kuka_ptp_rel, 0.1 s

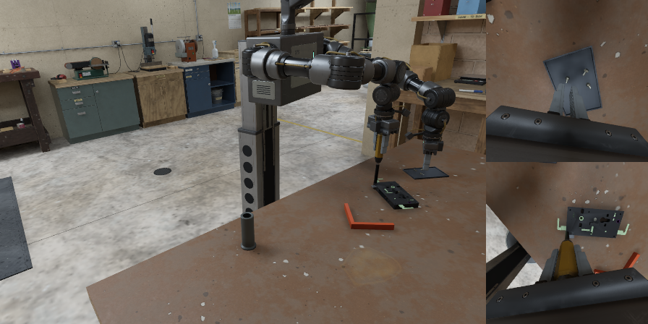R joints 89 11 -95 93 -84 -2 112, 509 -75 167, 0 2 -100, 87 -49 0, 28. L joints 76 3 -99 37 -74 -1 139, 637 148 43, 0 0 -100, -24 97 0, 12. Torso joints 763. Base. Camera 856 -1283 624, -60 70 -39, 77 63 -5

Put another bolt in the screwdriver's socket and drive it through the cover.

R: PTP_REL {A1 2.09, A2 0.09, A3 -1.12, A4 0.66, A5 0.90, A6 2.17, A7 -0.10}
R: GRIP(0.0)
L: PTP_REL {A1 0.72, A2 0.51, A3 0.55, A4 1.44, A5 -0.91, A6 -0.32, A7 0.78}
SET_torso({t1 -8.3})
